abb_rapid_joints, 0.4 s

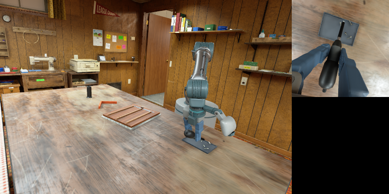R joints -30 49 70 8 76 27, 550 344 837, -28 -1 -96, -1 100 -1, 30. Torso joints 54. Base. Camera 1193 682 1213, -64 -71 -28, -75 66 7
MoveAbsJ [-30.5,48.5,69.5,7.8,76.3,27.0], vmax, fine, tool0;
g_MoveTo 30.2;
Set_torso [54.2];
Set_base [0.0,0.0,0.0];

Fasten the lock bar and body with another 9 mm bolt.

MoveAbsJ [-28.8,41.5,75.1,4.5,76.7,34.1], vmax, fine, tool0;
g_MoveTo 21.4;
